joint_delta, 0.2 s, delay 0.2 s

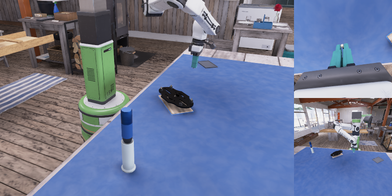R joints 56 105 -118 131 -93 60 70, 599 -2 114, -7 0 -100, 4 -100 0, 8. Torso joints 384. Base. Camera 891 -1287 557, -37 81 -46, 91 42 0

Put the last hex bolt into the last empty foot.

R705527490502454450208492 T502
